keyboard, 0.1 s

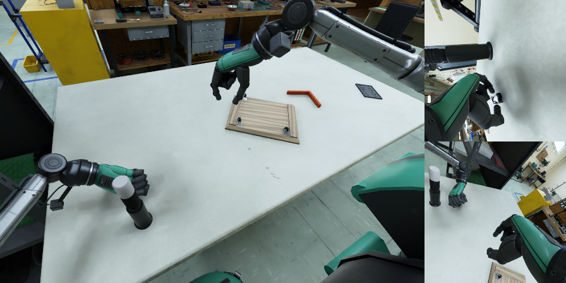R 56 263 405, 0 100 0, -95 0 32, 17, tips 15 24 125, 15 69 125, 7 44 74, -10 40 66, -21 39 60. L -194 513 303, 35 65 67, -85 -8 53, 17, tips 17 -24 106, 17 -70 108, 7 -44 74, -10 -40 66, -21 -40 59. Base. Head -27 40. Camera 525, 5 73 68, 100 -6 0

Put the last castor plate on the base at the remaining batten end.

R> x1 L> d1 f1 w1 x1
